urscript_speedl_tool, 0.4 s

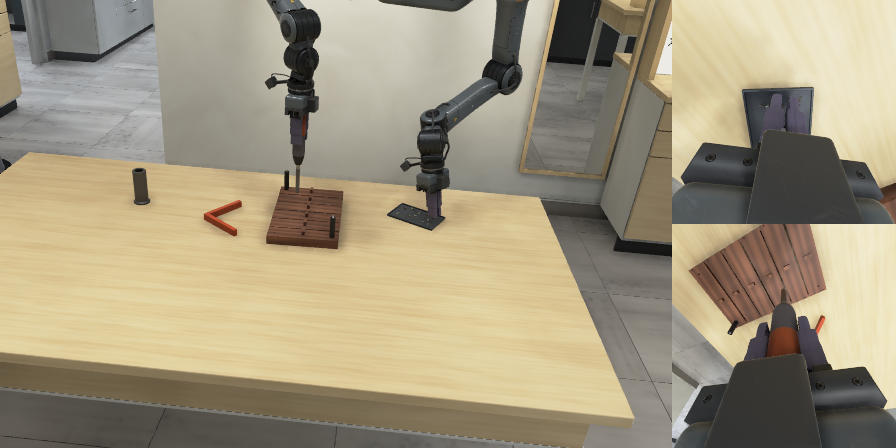R -62 618 1594, 0 100 1, -29 1 -96, 34. L 336 852 1660, 15 98 -14, -71 1 -70, 7. Base. Camera 893, 3 48 88, 100 -6 0

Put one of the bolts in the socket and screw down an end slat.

speedl(in_tool([0.000, 0.000, 0.000, 0.00, 0.00, 0.00]), a=5) # right
rq_move(255) # right
speedl(in_tool([-0.007, 0.000, 0.022, 0.00, 0.00, 0.02]), a=5) # left
rq_move(231) # left
set_base([0.000, 0.000, 0.000])
